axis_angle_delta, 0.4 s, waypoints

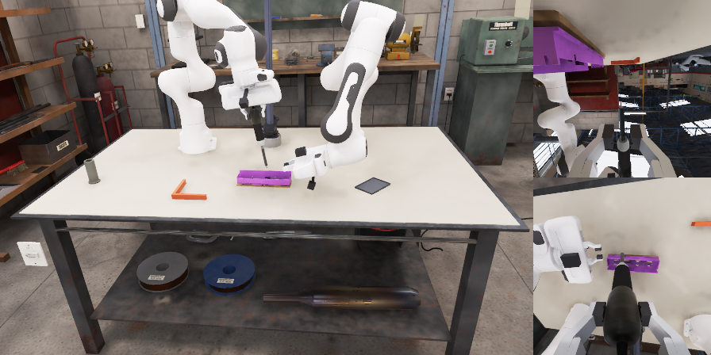R 505 17 300, 2 15 -99, -7 -99 -15, 35. L 506 121 108, -2 -97 -26, 100 -3 3, 18. Camera 1770 240 674, -89 -14 -43, -13 99 -5

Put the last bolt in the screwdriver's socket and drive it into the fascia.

right position: -5.1 -2.2 -2.7; rotation: -0.98 0.17 -0.08 0.5; gripper: 0.0
left position: -2.7 5.9 0.0; rotation: 0.58 -0.55 -0.60 23.0
